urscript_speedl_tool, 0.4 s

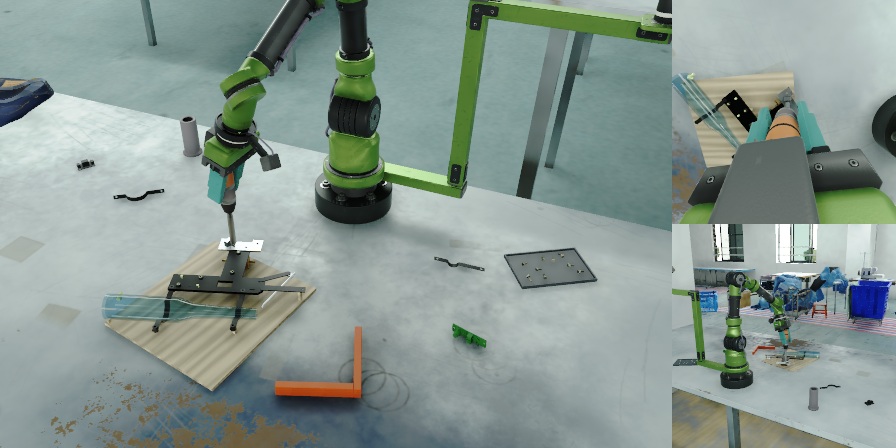R -205 620 940, -27 95 15, 48 -1 87, 35. Camera 787, 0 60 80, 100 0 0

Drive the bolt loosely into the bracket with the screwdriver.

speedl(in_tool([-0.003, 0.000, 0.010, 0.00, 0.00, 0.00]), a=5)
rq_move(254)
